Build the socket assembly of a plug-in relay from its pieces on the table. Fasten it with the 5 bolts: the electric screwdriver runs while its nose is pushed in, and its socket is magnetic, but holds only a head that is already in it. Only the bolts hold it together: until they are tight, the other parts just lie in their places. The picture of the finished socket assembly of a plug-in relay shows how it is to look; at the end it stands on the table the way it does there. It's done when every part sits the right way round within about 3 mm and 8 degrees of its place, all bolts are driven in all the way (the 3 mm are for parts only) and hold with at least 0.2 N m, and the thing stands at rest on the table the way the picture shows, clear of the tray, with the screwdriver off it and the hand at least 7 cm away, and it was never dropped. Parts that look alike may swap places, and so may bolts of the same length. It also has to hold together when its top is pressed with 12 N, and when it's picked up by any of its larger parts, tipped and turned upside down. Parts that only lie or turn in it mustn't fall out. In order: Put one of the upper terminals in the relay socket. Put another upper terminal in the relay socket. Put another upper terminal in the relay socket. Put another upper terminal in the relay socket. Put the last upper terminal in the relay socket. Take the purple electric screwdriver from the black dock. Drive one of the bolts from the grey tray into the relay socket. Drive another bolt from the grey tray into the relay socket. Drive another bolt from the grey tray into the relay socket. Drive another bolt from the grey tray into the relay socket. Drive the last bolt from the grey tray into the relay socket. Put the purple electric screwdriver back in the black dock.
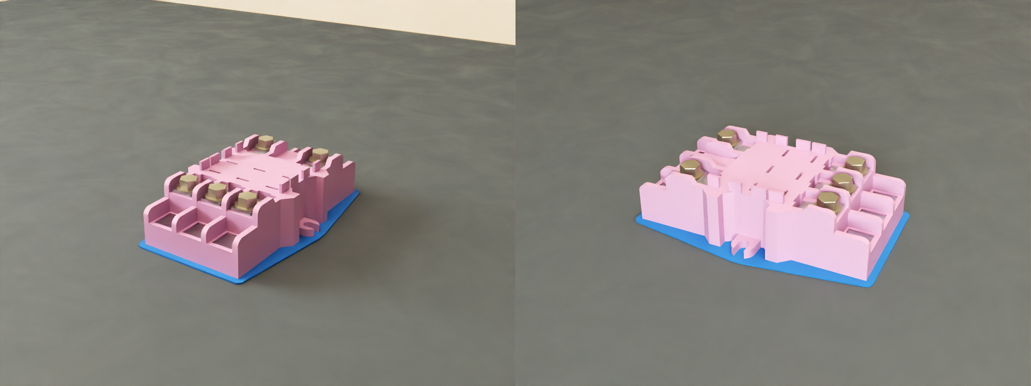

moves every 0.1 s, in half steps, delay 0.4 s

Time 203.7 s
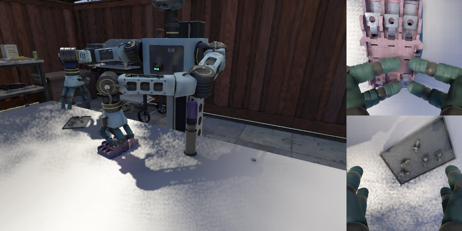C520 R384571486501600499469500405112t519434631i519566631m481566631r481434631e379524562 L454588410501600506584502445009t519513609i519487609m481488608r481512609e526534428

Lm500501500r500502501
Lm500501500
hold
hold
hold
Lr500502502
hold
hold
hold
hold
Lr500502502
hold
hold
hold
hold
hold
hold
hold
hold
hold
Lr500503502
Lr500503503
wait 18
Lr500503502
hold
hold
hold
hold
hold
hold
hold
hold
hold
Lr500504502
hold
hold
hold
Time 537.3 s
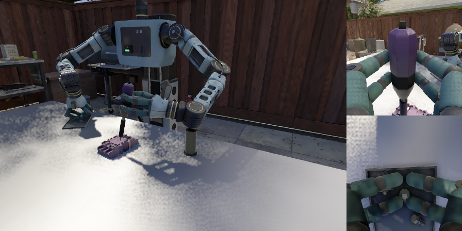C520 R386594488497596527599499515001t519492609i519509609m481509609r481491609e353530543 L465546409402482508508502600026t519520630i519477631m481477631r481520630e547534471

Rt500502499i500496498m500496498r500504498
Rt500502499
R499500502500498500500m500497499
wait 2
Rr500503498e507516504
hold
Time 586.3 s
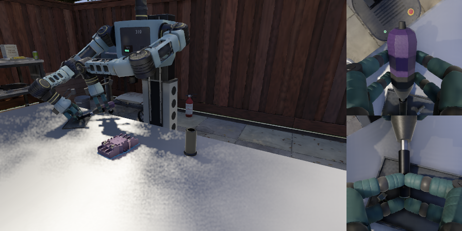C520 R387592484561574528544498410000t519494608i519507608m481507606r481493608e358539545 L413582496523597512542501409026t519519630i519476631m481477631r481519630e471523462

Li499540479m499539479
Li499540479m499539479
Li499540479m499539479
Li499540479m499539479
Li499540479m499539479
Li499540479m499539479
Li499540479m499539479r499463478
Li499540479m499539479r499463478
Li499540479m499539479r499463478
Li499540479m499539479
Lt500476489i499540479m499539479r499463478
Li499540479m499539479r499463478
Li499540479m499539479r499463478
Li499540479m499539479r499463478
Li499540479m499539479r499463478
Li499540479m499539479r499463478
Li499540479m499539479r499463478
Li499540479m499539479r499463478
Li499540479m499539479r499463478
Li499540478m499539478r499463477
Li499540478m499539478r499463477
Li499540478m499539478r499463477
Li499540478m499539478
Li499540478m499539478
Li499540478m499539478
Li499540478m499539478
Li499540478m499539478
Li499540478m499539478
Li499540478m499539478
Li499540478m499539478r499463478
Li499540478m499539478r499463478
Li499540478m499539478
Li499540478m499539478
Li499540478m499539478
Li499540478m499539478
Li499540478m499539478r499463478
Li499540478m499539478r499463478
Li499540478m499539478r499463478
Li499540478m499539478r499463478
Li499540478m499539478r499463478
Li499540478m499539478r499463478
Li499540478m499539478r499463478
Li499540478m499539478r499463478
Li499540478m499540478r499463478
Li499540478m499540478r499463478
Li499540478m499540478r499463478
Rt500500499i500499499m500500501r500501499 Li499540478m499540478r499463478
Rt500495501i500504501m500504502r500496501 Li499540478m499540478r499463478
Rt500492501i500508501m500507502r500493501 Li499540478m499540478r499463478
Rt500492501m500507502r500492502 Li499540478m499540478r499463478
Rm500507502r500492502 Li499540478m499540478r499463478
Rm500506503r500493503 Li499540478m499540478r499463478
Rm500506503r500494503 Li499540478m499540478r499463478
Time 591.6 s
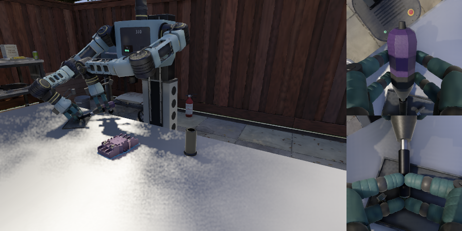C520 R388592484561574528544498410001t519491609i519509608m481509607r481492607e358539545 L414582496523597512542501409026t519519630i519476631m481477631r481519630e471523462

Rr500495503 Li499540478m499540478r499463478
R501500503m500505503r500495503 Li499540478m499540478r499463478
R497498501 Li499540478m499540478r499463478
R494490499502498501500m500504503r500496503 L507490504i499540478m499540478r499463478e500492496
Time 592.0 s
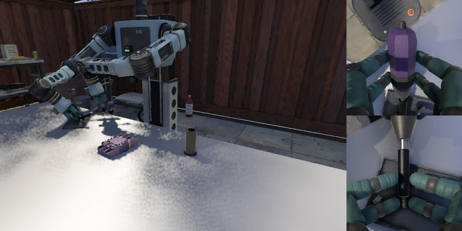C520 R388592484561574528544498410013t519485609i519514609m481514608r481486607e358539545 L414582496523597512542501409026t519519630i519476631m481477631r481519630e471523462

R488480496498496504500t500504500i500497500m500499502r500500502 L514480507501498498500i499540478m499540478r499463478
R486472502494480512500m500495500r500505500 L524470515502492496500i499540478m499540478r499463478
R484470510485460524500t500503500m500494499r500506499 L533462524504482493500i499540478m499540478r499463478
R485478520476440533500t500501499i500498499m500497498r500503498 L541458534509468487500i499540478m499540478r499463478e515498488
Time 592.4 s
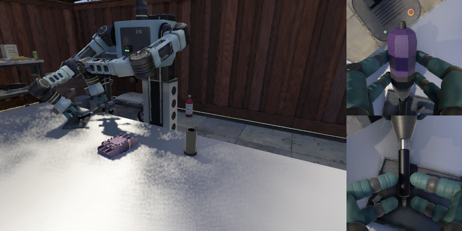C520 R387591484561574529544498410014t519485609i519515609m481517609r481483609e358539545 L414582496523597512542501409026t519519630i519476631m481477631r481519630e471523462

R488490523469428538500t500500499i500499500m500497499r500503499 L543456543512456481500t500476490i499540478m499540478r499463478e517490484
R490500524464426535500t500499500 L542452542519442476500i499540478m499540478r499463478
R490508524464430531500t500500501m500499500 L540450536524432474500i499540478m499540478r499463478e538504479
R493518521471446521500 L539450525529426474500i499540478m499540478r499463478
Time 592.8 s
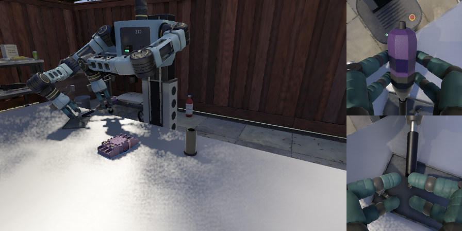C520 R384587485550581533557498418007t519489609i519512609m481513610r481486610e357537544 L418577499525596515547501412026t519519630i519476631m481477631r481519630e472522460

R498524517482466513500 L537452512532424476500i499540478m499540478r499463478
R503522511491484504500 L534454500535424480500i499540478m499540477r499463478
R504512505497494501500 L533456488538422483500i499540478m499540477r499463478
L535458471539422489500i499540478m499540478r499463478
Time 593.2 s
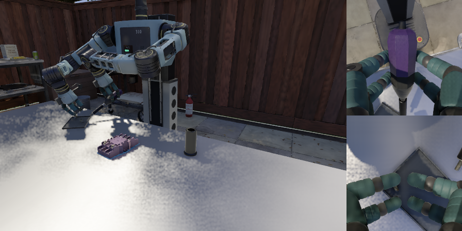C520 R382588488521593530584499445007t519488609i519511609m481512609r481488609e353534547 L424570505529591531571502429027t519519630i519476631m481477631r481519630e477522457

L538458457539424493500i499540478m499540478r499463478
L537462436539424498500i499540478m499540477r499463478
L537466420539424502500i499540478m499540477r499463478
L537468407539424507500i499540478m499540477r499463478
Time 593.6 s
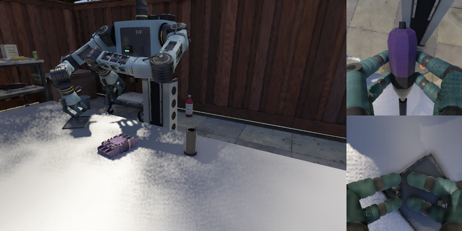C520 R381591490512596524591499459007t519489609i519511609m481512609r481489609e352534551 L430561507515576563597502474027t519519630i519476631m481477631r481519630e491526453

L539468398537426512500i499540478m499540477r499463478
L546470389535426516500i499540478m499540477r499463478
L552476378531428518500i499540478m499540477r499463478
L558482375529428522500i499540478m499540477r499463478
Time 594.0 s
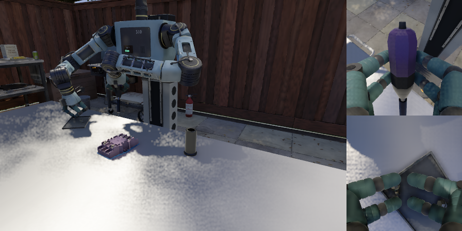C520 R382591490512596524591499459007t519489609i519511609m481512609r481489609e352534550 L435554496482559579598502521027t519519630i519476631m481477631r481519630e517528452

L561488374526430524500i499540478m499540477r499463478
L563490377522432527500i499540478m499540477r499463478
L562492379519434528500i499540478m499540477r499463478
L555492398514440525500i499540478m499540477r499463478e547466540
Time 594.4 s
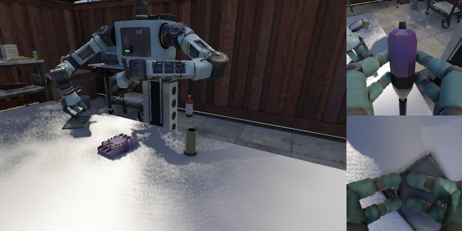C520 R382591490512596524591499459007t519489609i519511609m481512609r481489609e352534550 L442548476443539572579502562027t519519630i519476631m481477631r481519630e543524460

Re497494496 L545494417510450523500i499540478m499540477r499463478
L537494436507456522500i499540478m499540478r499463479
L537494436506456523500i499540478m499540478r499463479
L547498425506444528500i499540478m499540477r499463478e513590592
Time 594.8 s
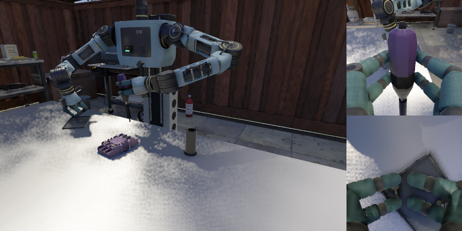C520 R382591490512596524591499459007t519489609i519511609m481512609r481489609e352534550 L452546454413519546547502588026t519519630i519476631m481477631r481519630e559514469

L559500416504436531500i499540478m499540477r499463478e499612612
L564506420501434532500i499540478m499540478r499463479e481622621
L557512437499444529500i499540478m499540478r499463479e465610608
L539520459498458521500i499540478m499540478r499463479
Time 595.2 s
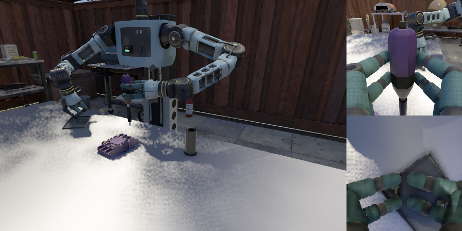C520 R382591490512596524591499459007t519489609i519511609m481512609r481489609e351533550 L459545441402505521521502598027t519519630i519476631m481477631r481519630e564516477

L522522480497474514500i499540478m499540478r499463479
L508516493i499540478m499540478r499463479e477534527
Li499540478m499540478r499463479
Li499540478m499540478r499463479
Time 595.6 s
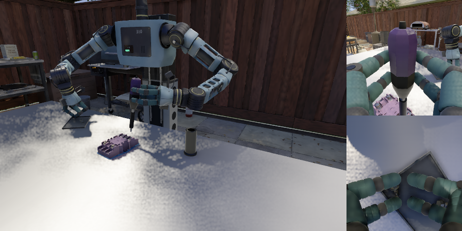C520 R382591490512596524591499459007t519489609i519511609m481512609r481489609e351533550 L469545426402488485485502599027t519519630i519476631m481477631r481519630e563534496

Li499540478m499540478r499463479
Li499540478m499540478r499463479
Li499540478m499540478r499463479
Li499540478m499540478r499463479
